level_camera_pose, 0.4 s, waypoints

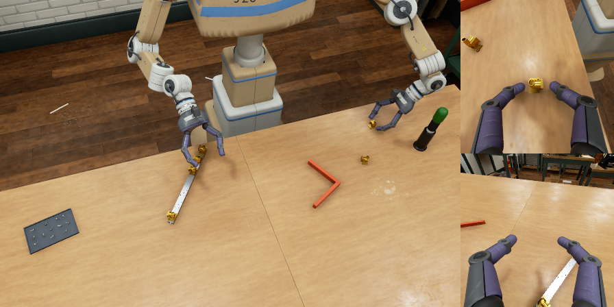R -58 944 673, 40 47 -78, -89 0 -46, 69, tips 0 -43 146, 0 43 146. L 555 1109 956, -63 77 -15, -24 0 97, 41, tips 0 29 146, 0 -29 147. Base. Camera 1131, 1 81 59, 100 -1 0
R485736418540547422411500454069t500500500i500500500 L639777489437577485476500597041t500500500i500500500 B500500500

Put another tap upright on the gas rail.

R485736418540547422411500454070 L638779489438576484475500597041t500499500
